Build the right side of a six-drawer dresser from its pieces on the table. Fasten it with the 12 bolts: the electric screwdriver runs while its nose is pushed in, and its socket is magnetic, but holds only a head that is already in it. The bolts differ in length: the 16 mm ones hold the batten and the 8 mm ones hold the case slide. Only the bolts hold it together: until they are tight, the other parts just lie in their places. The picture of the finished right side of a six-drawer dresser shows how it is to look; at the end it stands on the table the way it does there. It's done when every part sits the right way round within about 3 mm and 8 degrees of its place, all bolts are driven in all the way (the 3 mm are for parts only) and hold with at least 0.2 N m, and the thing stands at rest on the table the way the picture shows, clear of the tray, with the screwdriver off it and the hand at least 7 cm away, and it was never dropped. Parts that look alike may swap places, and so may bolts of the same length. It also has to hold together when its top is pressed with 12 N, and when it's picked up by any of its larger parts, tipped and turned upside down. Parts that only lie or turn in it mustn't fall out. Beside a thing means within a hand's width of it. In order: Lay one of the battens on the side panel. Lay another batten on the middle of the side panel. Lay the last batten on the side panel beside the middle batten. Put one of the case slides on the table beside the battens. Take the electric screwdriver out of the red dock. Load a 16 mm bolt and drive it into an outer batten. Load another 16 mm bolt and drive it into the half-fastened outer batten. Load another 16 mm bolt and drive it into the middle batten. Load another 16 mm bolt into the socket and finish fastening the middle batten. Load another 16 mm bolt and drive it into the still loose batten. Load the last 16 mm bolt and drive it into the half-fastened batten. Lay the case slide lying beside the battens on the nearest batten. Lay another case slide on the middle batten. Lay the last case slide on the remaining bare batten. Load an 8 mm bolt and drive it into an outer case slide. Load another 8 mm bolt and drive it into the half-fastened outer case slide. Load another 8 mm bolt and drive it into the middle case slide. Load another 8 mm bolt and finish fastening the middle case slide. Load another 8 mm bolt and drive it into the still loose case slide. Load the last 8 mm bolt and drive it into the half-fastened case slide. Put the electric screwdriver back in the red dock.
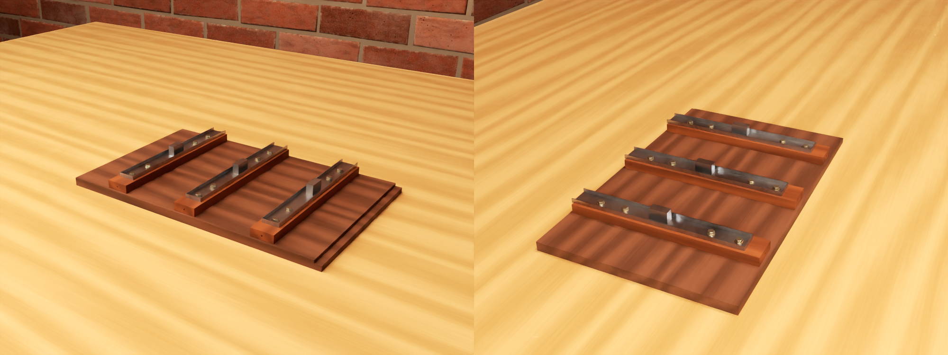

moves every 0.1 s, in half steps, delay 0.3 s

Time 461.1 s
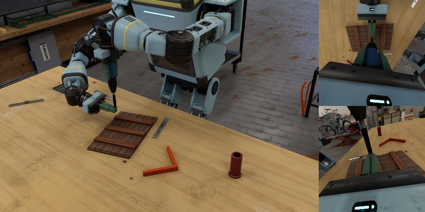C530 R450683562591513460459500409002e402648657 L450645562501600500556499583035e516600526

L498500500498448500500
L500500500498464502500
L500500500500486502500
hold
hold
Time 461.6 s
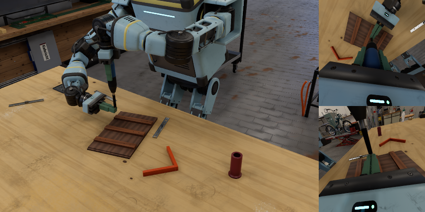C530 R450683562591513460459500409001e402648656 L449645562501600500508500600035e516601526

hold
hold
hold
hold
R500500500
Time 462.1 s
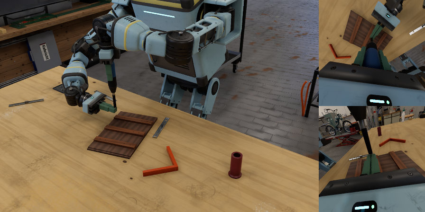C530 R450683562591513460459500409002e402648656 L449645562501600500507500600035e516601526

R500504500
R500506500
hold
hold
hold
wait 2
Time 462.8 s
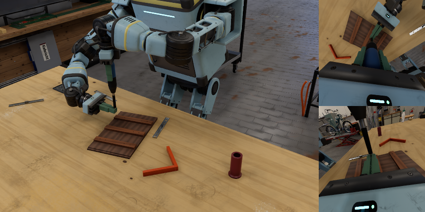C530 R450683562591513460459500409002e403649656 L449645562500600500507500600035e516601525

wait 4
R502496500
L500498500500518500500
L500498500500542500500
R500500500 L502498502500552500500
L502498502500554500500
L500498502500556500500
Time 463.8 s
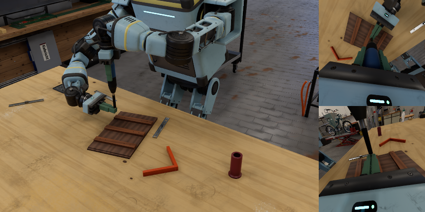C530 R451683562591513460459500409002e402649656 L449645562500600500522500598035e516601525

L500496500500554500500e500492500
L500496500498536500500
L500498500498514500500
hold
hold
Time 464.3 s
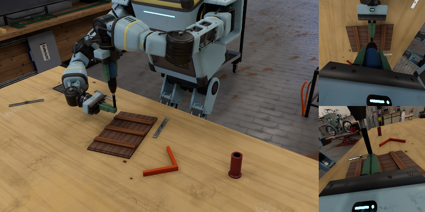C530 R450683562591513460459500409002e403649656 L449645562500600500563500578035e516600525

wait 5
R500502500
R500506500 L502498500500504500500
R502510498 L502498500500512500500
R504514494 L502498500502524500500
R504518492 L502496502502540500500
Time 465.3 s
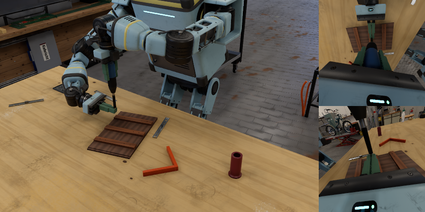C530 R450684562591513460459500409002e403649656 L449645562500600500565500576035e516600526

R502518492 L502498502500552500500
R502514494 L502498502500556500500
R500510496 L502498502500550500500
L500498500500536500500
R502500498 L500498500500522500500e502494498
